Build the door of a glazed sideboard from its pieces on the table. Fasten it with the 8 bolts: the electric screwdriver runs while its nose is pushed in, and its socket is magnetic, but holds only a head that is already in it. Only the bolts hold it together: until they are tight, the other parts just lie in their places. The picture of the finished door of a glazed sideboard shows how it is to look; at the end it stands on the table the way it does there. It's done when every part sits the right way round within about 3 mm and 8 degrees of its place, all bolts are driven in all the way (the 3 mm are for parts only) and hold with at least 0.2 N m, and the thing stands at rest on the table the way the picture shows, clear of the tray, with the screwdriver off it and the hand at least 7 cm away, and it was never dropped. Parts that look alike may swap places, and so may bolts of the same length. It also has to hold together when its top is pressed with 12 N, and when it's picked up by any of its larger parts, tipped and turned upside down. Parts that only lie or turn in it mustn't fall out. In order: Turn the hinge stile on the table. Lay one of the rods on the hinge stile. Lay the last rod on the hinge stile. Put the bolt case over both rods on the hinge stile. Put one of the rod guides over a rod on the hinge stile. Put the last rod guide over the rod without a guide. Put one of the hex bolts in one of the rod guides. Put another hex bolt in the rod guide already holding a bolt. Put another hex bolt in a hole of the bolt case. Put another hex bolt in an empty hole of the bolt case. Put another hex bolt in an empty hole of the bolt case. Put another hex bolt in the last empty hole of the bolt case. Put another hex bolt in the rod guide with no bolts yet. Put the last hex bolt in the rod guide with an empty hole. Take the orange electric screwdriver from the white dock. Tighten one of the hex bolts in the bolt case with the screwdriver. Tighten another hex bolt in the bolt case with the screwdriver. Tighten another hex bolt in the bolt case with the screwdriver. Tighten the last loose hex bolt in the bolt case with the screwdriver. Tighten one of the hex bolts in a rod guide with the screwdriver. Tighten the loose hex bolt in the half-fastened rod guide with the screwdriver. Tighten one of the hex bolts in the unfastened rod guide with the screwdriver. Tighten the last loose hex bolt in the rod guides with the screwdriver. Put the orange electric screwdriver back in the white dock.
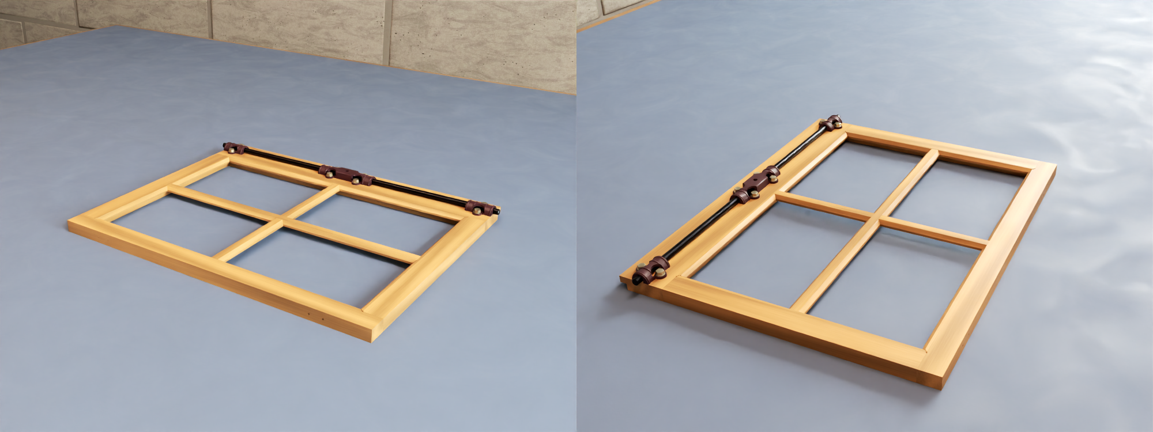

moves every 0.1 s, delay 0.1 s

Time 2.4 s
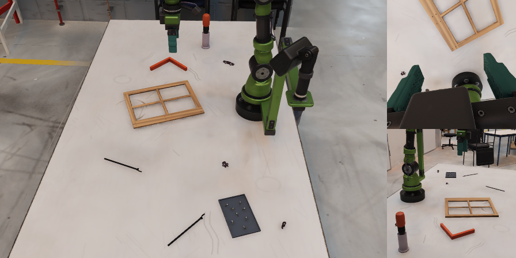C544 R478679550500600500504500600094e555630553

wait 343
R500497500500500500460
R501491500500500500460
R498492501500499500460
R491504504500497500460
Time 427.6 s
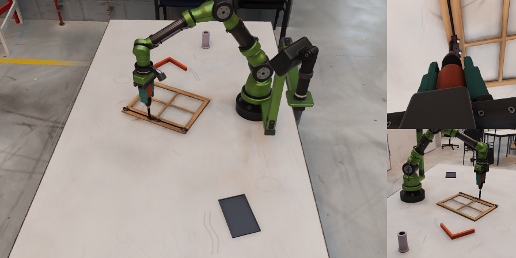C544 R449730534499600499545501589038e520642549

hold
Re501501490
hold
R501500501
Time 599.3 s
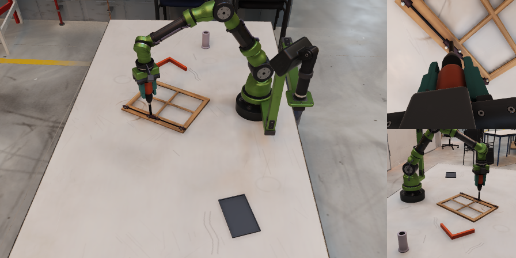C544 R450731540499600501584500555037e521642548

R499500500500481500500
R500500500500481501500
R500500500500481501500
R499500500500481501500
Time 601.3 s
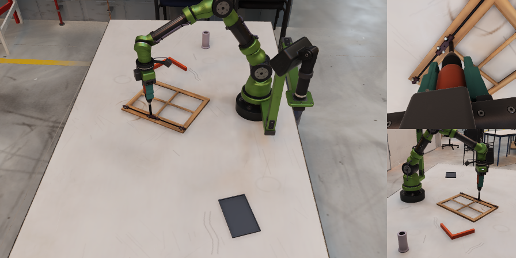C544 R450731540499600500457500590038e520642555

R500500499500481500500
R500500500499481500500
R500500500499481500500
R500500500499481500500
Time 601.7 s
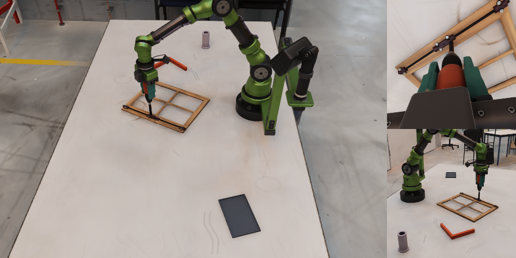C544 R450731540499600499433500574037e520642556

R500500499500481500500
R500500500499481500500
R500500500499481500500
R500500500499482500500
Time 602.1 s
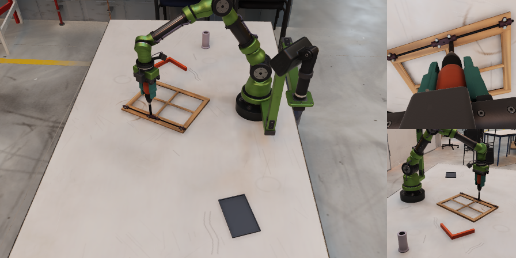C544 R450731540500600499415500552037e520642558

R500500499500482500500
R500500499500481500500
R500500500499481500500
R500500500499481500500
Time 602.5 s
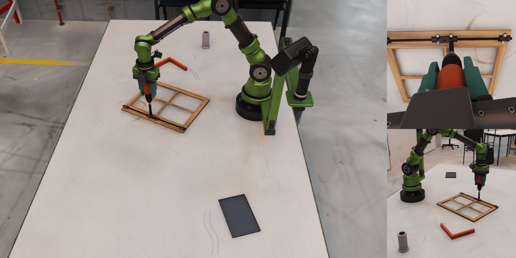C544 R450731540500600499403500526037e519643559

R500500500499481500500
R500500499500481500500
R500500499500481500500
R500500500499481500500
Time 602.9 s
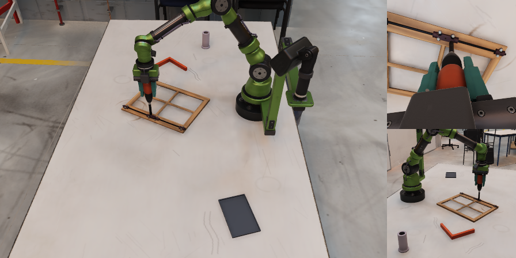C544 R450731540500600499400500497037e519643560

R500500500499482500500
R500500500499482500500
R500500500500481500500
R500500500500481500500
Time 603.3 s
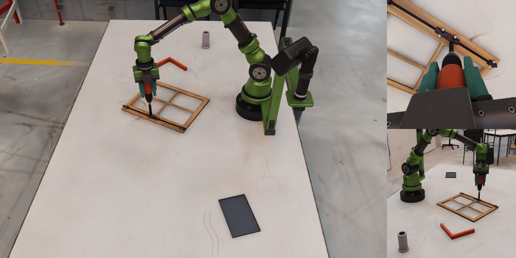C544 R450731540500600499405500470037e519644562

R500500500500481500500
R500500500499481500500
R500500500499481500500
R500500499500481500500
